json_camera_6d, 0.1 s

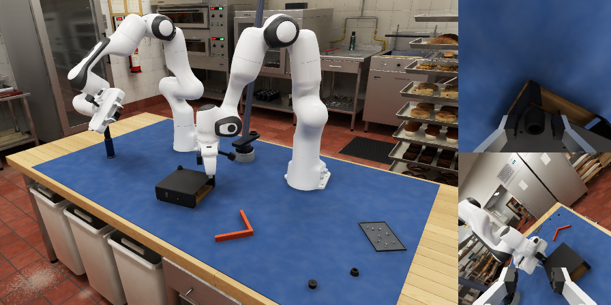R -455 -160 1336, 79 23 -57, -41 88 -22, 38. L -80 83 1385, 3 91 41, 10 40 -91, 38. Camera 717, -3 -91 -40
{"right": {"position": [-0.455, -0.160, 1.336], "rotation": [-0.453, -0.408, -0.793, -0.410, 0.885, -0.222], "gripper": 0.038}, "left": {"position": [-0.080, 0.083, 1.385], "rotation": [0.995, -0.064, 0.083, 0.101, 0.401, -0.910], "gripper": 0.038}}

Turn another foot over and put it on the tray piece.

{"right": {"position": [-0.455, -0.160, 1.336], "rotation": [-0.452, -0.409, -0.793, -0.410, 0.885, -0.222], "gripper": 0.038}, "left": {"position": [-0.080, 0.082, 1.384], "rotation": [0.995, -0.064, 0.083, 0.102, 0.402, -0.910], "gripper": 0.038}}
